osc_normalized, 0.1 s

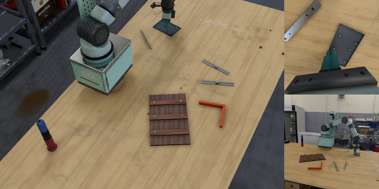R 97 500 50, -7 -2 -100, -37 93 1, 5. Camera 917 -1001 1465, -37 53 -77, 86 51 -6

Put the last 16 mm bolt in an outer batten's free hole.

[0.102, -0.096, 0.030, -0.025, 0.059, -0.109, 0.93]
